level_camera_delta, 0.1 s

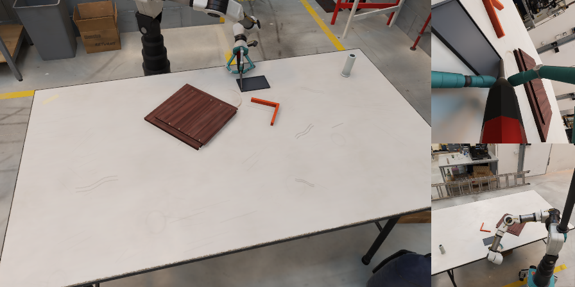R 130 993 1306, -5 29 -96, -86 -50 -11, 18, tips 0 -17 166, 14 5 167, -13 5 167. Base. Camera 1783, 1 76 66, 100 -1 0

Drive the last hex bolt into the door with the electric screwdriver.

R500493506503501500485t500515491i488488490m507493495 B500500500
